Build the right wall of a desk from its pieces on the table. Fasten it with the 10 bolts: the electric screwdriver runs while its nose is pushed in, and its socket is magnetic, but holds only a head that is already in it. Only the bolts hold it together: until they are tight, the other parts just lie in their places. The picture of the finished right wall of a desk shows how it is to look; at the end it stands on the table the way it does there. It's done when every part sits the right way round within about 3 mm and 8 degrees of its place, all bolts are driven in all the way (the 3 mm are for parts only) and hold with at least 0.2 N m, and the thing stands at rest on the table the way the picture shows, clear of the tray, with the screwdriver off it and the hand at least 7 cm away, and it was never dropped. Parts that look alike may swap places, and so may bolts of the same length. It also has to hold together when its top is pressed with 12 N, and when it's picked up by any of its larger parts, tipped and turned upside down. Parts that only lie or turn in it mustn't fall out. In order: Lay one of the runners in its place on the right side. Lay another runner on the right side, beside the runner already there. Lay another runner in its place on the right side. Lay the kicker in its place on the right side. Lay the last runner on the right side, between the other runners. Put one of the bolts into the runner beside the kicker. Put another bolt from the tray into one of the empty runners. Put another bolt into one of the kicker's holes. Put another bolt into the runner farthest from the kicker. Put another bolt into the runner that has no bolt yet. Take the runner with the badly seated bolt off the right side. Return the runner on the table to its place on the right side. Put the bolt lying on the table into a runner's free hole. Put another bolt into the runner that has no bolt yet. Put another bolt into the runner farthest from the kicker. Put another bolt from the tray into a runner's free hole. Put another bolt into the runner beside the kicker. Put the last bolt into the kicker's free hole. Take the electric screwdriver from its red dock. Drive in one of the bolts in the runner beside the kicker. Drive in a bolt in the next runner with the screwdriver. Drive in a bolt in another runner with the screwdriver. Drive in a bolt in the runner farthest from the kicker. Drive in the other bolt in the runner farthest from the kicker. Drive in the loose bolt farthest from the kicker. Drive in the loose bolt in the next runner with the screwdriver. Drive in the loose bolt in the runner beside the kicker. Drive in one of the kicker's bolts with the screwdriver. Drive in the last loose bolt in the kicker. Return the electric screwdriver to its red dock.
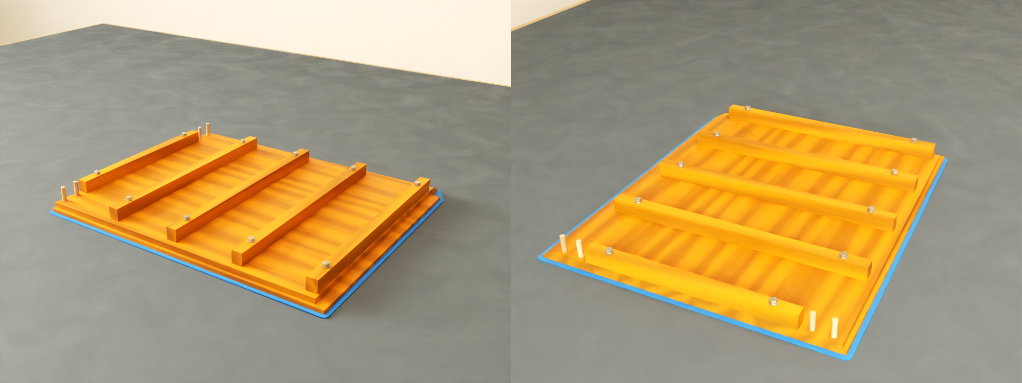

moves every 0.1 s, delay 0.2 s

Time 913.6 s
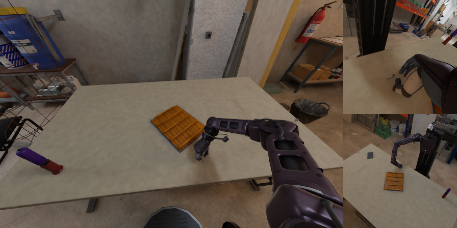C545 R544657317515595473414499449006t514526591i515553592m506536562r492534556l482533550e583577298 E495545

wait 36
R499500499500499500500
R498500499500497500500e495498503
R498501498500494500500
R499502497500492499500
R500503496500490499500
R500502496500490500500
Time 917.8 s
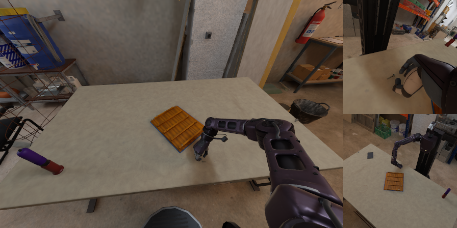C545 R544659316517595474418499443006t514526591i515553592m506536562r492534556l482533550e580577299 E495545

R500502496500490500500
R500502496500490500500
R499502496500490500500
R499502496500490499500e493497505
R500502496500490499500
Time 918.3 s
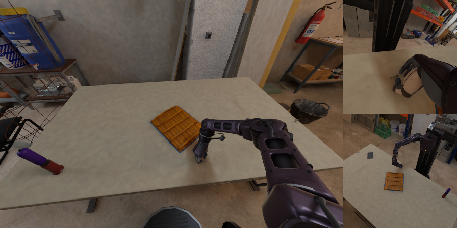C545 R545660315522595478430499428006t514526591i515553592m506536562r492534556l482533550e577578301 E495545

R500502497500491500500e493495505
R500502497500493500500
R500502498501496500500
R500503498
hold
